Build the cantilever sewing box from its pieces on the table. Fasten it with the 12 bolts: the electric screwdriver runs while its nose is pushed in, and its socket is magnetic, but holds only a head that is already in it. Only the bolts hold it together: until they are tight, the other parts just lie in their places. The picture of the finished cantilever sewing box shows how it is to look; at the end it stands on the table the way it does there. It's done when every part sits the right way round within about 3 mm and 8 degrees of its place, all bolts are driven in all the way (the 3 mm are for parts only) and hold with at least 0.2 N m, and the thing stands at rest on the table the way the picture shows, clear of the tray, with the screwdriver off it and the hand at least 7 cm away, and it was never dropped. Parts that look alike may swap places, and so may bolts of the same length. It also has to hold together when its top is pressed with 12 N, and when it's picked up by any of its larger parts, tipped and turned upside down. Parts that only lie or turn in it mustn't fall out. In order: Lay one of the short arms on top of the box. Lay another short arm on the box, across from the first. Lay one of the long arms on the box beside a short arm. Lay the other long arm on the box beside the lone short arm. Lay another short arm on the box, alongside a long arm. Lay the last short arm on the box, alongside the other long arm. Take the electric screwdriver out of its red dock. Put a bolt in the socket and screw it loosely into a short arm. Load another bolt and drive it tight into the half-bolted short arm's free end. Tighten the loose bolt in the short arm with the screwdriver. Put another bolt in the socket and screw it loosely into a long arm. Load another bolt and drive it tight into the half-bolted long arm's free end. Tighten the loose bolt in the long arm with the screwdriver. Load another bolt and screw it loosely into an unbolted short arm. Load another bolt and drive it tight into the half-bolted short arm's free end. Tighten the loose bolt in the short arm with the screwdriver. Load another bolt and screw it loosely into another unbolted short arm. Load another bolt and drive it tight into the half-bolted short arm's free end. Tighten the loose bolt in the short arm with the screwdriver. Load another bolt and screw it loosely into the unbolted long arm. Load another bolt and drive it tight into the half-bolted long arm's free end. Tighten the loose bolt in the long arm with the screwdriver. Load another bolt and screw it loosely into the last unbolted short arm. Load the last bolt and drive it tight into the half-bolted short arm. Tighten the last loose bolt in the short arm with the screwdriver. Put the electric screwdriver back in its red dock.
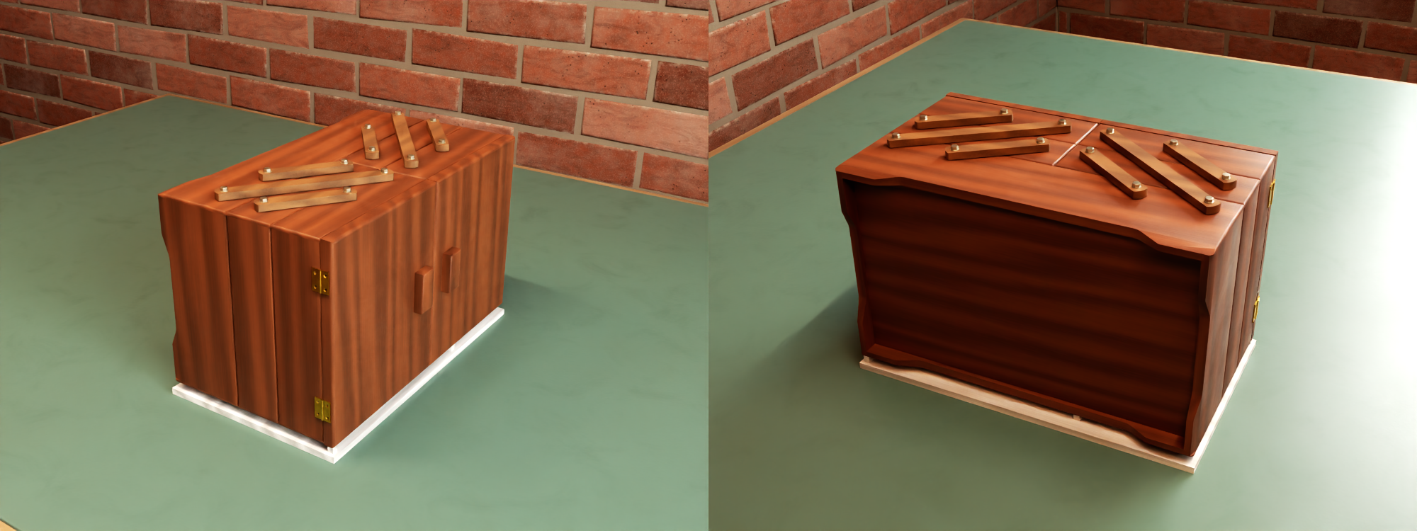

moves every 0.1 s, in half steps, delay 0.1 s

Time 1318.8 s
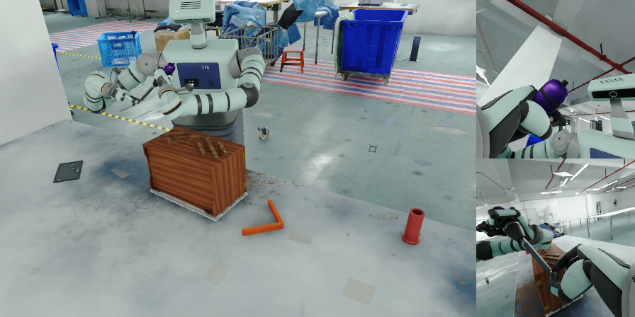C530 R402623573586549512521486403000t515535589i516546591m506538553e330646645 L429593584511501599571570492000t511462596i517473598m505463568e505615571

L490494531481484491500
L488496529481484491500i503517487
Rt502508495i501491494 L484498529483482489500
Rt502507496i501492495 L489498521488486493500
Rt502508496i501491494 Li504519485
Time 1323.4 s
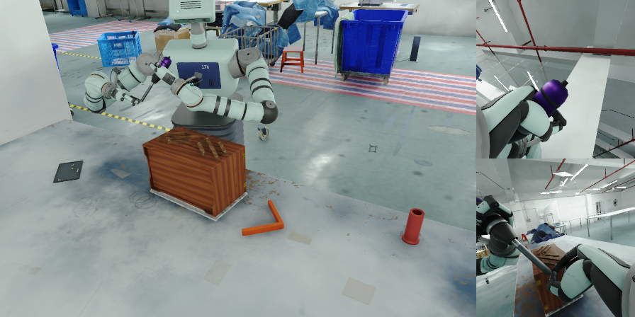C530 R402623573586549512521486403000t515535590i516546591m506538553e330646645 L418588589447472580557558558000t511462596i517474597m505463568e521637578

hold
L502496504492508500500
L508502508478526495500i504519485
L513506509465540490500i504519484
L515508509459544488500
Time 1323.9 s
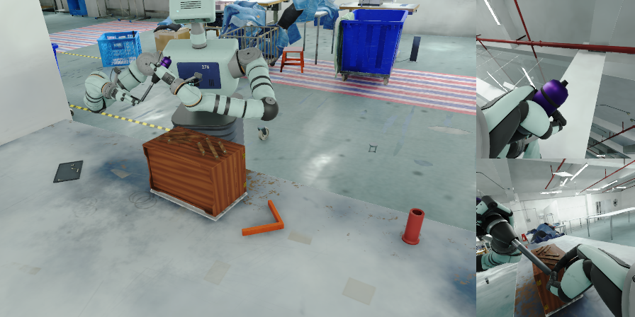C530 R402623573586549512521486403000t515535590i516545591m506538553e330646645 L419589590457482588565561544000t511462596i517473598m505463568e521625574

L516508507459546488500
L518508505459548488500i504517486
L514506505465540490500
L508502504480522493500
Li503516487
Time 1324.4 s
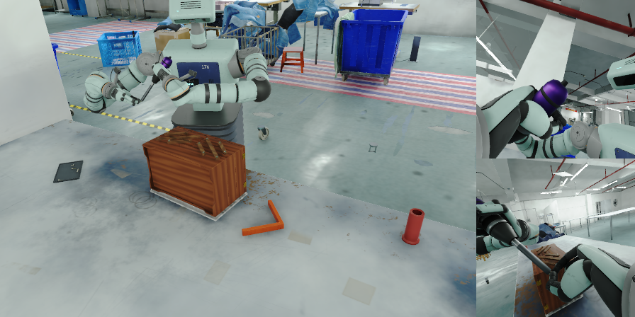C530 R402623573586549512521486403000t516535590i516545591m506538553e330646645 L424593592493515599580560496000t511462596i517474597m505463568e512609571

hold
Rt501512492i502491495
hold
L502496504
Ri502491495
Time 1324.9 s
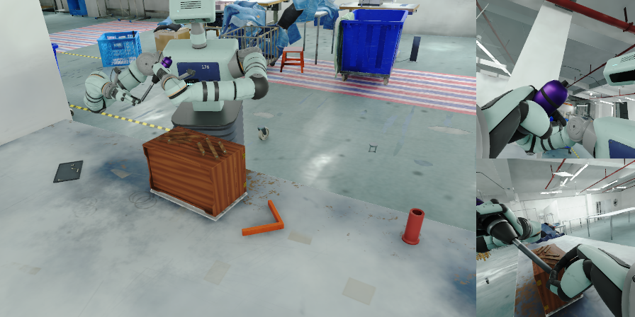C530 R402623573586549512521486403000t516537590i516544590m506538553e330646645 L424593592495517598580560494000t511463596i517474597m505463568e511609570

hold
hold
Ri502490494
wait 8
Rt500508495i501493496m500500501
Rt499500498i500500499m500499504
Rt498492501i499507501m500499509
Rt498491501i498509501
